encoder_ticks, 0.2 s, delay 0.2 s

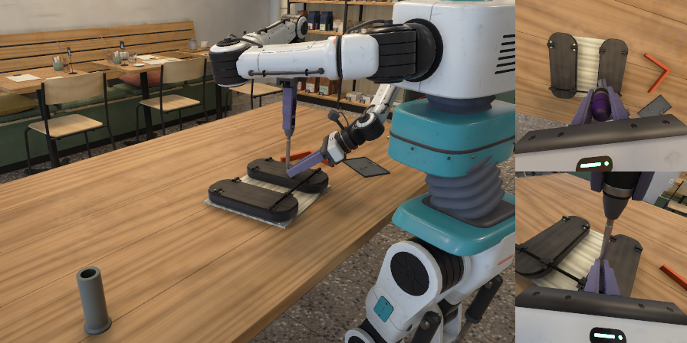R joints 79 1 -127 103 1 -54 -73, 425 155 60, 57 57 -59, 71 -70 0, 7. L joints 81 40 -76 108 85 -100 -75, 435 165 208, 1 1 -100, 62 -78 0, 32. Torso joints 387. Base. Camera -483 880 565, 76 -51 -40, -55 -83 0
2946,2061,603,3216,2062,1432,1217,7,2970,2505,1182,3276,3018,910,1195,32,387,0,0,2048

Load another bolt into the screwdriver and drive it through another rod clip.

2945,2058,601,3211,2072,1435,1215,9,2986,2505,1194,3275,3037,892,1195,0,387,0,0,2048
